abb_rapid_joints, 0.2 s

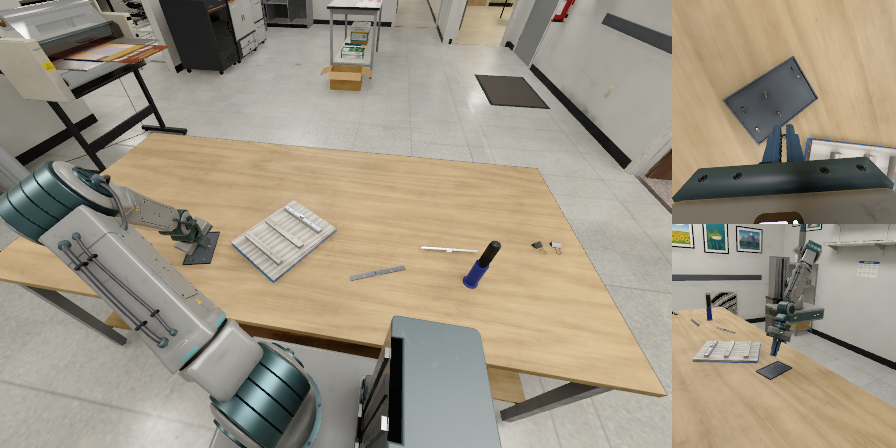R joints 21 52 -27 102 47 11 114, 482 -428 61, 16 -38 -91, -26 -90 34, 6. Torso joints 534. Base. Head -80 47. Camera -62 72 786, 12 -67 -73, -98 -17 0
MoveAbsJ [21.3,52.1,-27.3,101.8,46.5,11.1,114.2], vmax, fine, tool0;
g_MoveTo 6.1;
Set_torso [534.1];
Set_base [0.0,0.0,0.0];
Set_head [-80.0,46.8];

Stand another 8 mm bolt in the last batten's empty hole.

MoveAbsJ [36.0,47.0,-7.0,110.8,48.9,-14.7,117.8], vmax, fine, tool0;
g_MoveTo 0.0;
